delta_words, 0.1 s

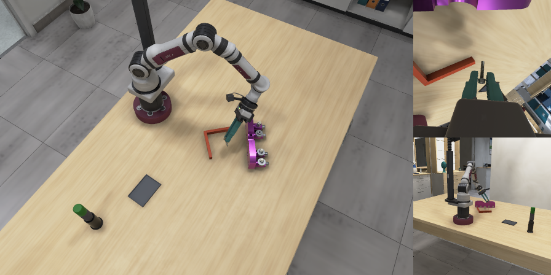R 83 1053 602, -47 70 -53, 11 -55 -83, 13. Camera 1158, 0 87 50, 100 0 0

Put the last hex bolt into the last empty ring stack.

R right 30 up 7 away 14 tipaway 5 ccw 14 tipleft 6 close 13
